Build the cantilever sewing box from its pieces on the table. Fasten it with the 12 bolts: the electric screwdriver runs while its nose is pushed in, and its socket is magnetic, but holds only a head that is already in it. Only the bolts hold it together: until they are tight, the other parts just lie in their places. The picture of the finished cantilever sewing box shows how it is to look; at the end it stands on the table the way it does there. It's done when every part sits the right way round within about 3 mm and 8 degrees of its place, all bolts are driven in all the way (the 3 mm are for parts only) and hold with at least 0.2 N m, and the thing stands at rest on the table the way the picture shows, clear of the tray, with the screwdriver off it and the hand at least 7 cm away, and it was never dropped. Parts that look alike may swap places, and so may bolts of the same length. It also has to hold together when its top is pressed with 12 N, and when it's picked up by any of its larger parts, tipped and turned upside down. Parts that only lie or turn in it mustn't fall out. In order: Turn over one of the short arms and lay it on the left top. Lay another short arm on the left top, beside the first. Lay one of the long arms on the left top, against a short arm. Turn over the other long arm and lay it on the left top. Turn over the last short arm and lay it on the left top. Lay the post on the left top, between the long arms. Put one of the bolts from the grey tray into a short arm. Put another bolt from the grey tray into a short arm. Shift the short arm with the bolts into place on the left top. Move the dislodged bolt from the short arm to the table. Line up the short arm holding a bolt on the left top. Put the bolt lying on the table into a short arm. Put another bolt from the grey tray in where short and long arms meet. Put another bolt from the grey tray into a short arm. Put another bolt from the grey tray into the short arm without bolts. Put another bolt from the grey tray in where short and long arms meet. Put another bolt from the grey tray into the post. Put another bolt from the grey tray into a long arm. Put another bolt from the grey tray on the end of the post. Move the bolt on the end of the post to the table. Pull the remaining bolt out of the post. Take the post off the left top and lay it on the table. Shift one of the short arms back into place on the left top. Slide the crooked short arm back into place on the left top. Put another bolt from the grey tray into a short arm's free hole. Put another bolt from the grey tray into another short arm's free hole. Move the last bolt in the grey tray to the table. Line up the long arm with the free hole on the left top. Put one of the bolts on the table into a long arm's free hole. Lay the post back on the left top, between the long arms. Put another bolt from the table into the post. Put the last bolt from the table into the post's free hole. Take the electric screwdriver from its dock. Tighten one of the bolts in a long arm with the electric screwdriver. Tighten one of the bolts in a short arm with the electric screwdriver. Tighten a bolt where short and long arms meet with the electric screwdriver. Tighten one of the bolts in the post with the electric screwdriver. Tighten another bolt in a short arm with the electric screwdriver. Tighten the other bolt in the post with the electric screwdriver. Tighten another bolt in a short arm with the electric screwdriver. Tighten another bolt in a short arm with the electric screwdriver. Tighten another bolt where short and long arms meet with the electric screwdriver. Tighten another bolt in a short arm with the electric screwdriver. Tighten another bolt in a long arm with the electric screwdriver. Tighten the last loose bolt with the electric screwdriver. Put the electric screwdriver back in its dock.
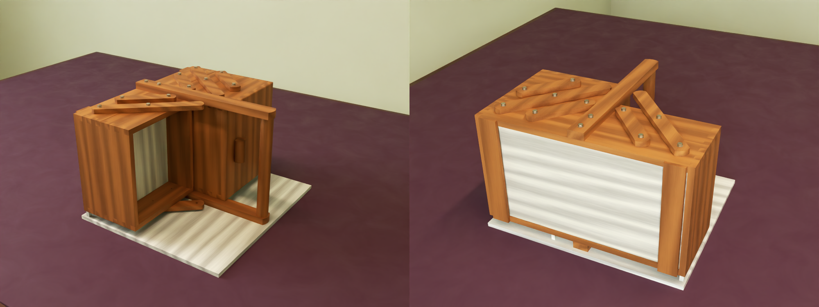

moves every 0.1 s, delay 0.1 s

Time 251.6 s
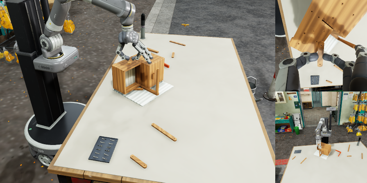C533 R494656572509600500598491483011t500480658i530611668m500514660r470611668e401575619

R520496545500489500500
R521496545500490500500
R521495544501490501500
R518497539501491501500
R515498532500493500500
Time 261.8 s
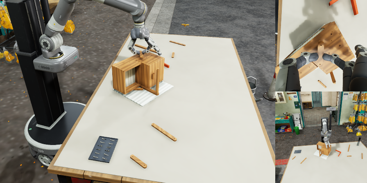C533 R508663605507600502599492510011t500480658i530611668m500514660r470611668e408577627

R499505500
hold
R500500500
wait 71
R500501500
R500503500
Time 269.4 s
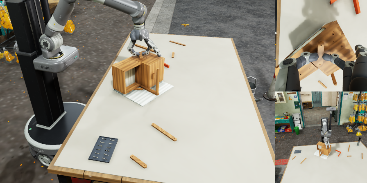C533 R507665605507600501599492510011t500480658i530611668m500514660r470611668e408577627

R500504500
R500504500
R500503500
hold
hold
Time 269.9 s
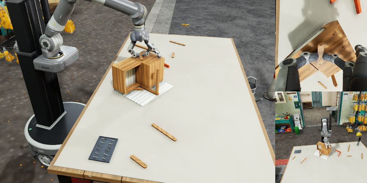C533 R508667605507600501599492510011t500480658i530611668m500514660r470611668e408577627

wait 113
Rm500498499
Rt500501500m500499500
Rt500499500m500501500
Rt500497500m500503500
hold
Ri500501499m500503500r500501499
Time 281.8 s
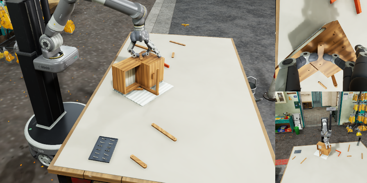C533 R508667605507600501599493510014t500479658i530611668m500516660r470611668e408577627

Rt500501500i500507495m500502500r500507495
Rt500501500i500510492m500502500r500510492
R500499500i500511492r500511492
R500497500i500508494r500508494
R499494500
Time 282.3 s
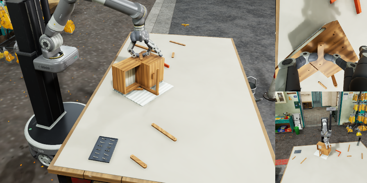C533 R508667605507600501599492510017t500478658i530622660m500519660r470622660e408577627

R497490501i500501499r500501499
R495486501500500501500t500495500i500501499m500505500r500501499
R489481503
R481478505500500501500
R472475507500500502500
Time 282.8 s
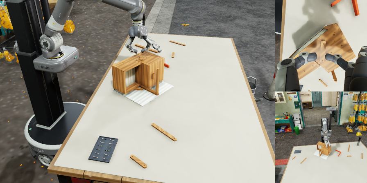C533 R504659606507600501599493510025t500475658i530623659m500523660r470623659e405575628

R468474508500500503500
R465474508500500503500
R464474508500500503500i500502498
R468477508500500503500r500502498
R475482507500500503500
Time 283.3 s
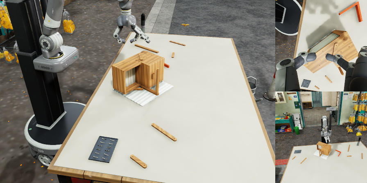C533 R485645611503600501599496510027t500474657i530623659m500524660r470623659e389567634

R482487505500500503500i500503497
R489492503r500503497
R495497502
hold
R500500500
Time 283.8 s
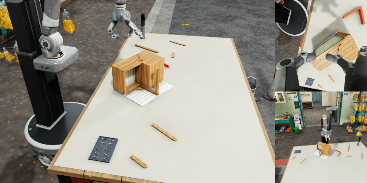C533 R478640613501600501599499510027t500473658i530623659m500524660r470622659e381564636

hold
hold
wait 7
R500500498500501500500 B500500495
R498500494 B500500487
R496500488500502500500 B500500479
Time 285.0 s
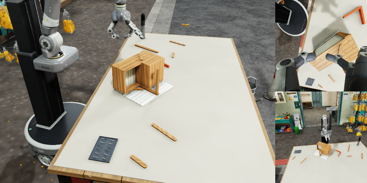C533 R478640612500600501600499509027t500473658i530623659m500524660r470622659e382564636

R495500485500504500500 B500500471
R495500484500504500500 B500500463
R494500484500503500500 B500500455
R493500484500503500500 B500500448
R493500486500503500500 B500500443
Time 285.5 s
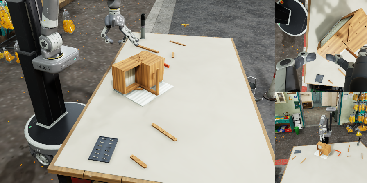C533 R469640588500600501600500491027t500473658i530623659m500524660r470622659e379564630

R493500488500503500500 B500500438
R493500490500503500500 B500500432
R493500490500502500500 B500500428
R493500492500502500500 B500500425
R494500494500502500500 B500500422
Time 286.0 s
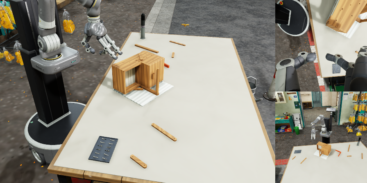C533 R445640553501600501592500462027t500473658i530623659m500524660r470622659e373564621

R495499496 B500500421
R496499497500501500500 B500500420
B500500420
R499500499 B500500421
R500500500 B500500423
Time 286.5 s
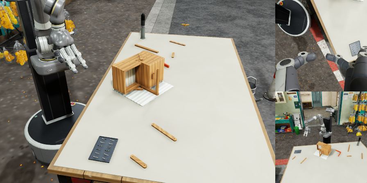C533 R408640525501600501575500434027t500473658i530623659m500524660r470622659e362564613

R502500502 B500500425
R504500502500499500500 B500500429
R507500502500498500500 B500500434
R509500502500498500500 B500500439
R510500503499498500500 B500500445
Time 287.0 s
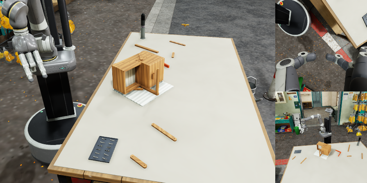C533 R372640512501600501554500416027t500473658i530623659m500524660r470622659e351564609

R511500503499498500500 B500500451
R512499502500497500500 B500500458
R514500501500497500500 B500500465
R515500501500497501500 B500500473
R516500502500497501500 B500500481
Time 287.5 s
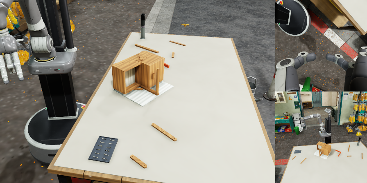C533 R353640509501600500542499409027t500473658i530623659m500524660r470622659e345564608

R517500502500497500500 B500500489
R517500502500496500500
R516500501500496500500
R512500501
R507500501500499500500
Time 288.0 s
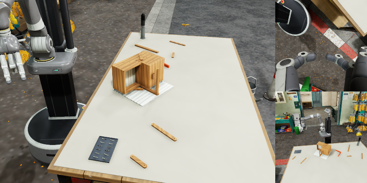C533 R357640510500600500545500411027t500473658i530622659m500524660r470622659e345564608

hold
hold
hold
hold
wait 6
B506500501
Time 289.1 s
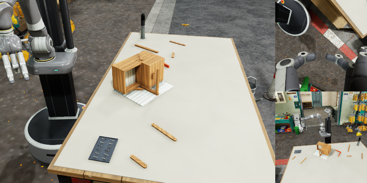C533 R359640510500600500546500411027t500473658i530622659m500524660r470622659e345564608

R501500500 B515500503
R503501498 B526500506
R505501500500499500500 B536500508
R505500500 B544500509
R504500500501499500500 B551501511
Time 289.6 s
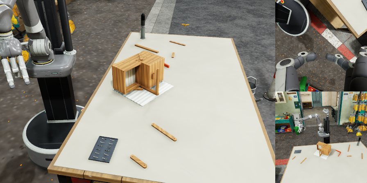C533 R363640497500600499548499412027t500473658i530622659m500524660r470622659e346564598

R504501500501499500500 B558501513
R504501500500499500500 B562501512
B565501513
B565501514
B563501513
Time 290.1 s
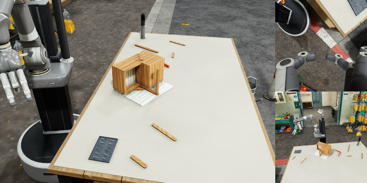C533 R375640465501600500554499416027t500473658i530622659m500524660r470622659e351564565

B561501512
R499499500 B556501511
R498500499 B549500510
B542500508
R497499500500501500500 B533500508
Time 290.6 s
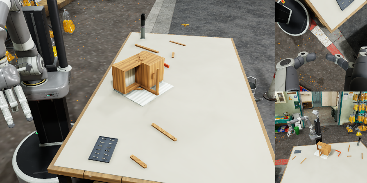C533 R384640435500600500557500418027t500473658i530622659m500524660r470622659e357564533

R498499500 B522500506
R496499501 B511500502
R495499501499501500500 B503500502
R499499501 B500500508
R506500502500499500500 B500500517
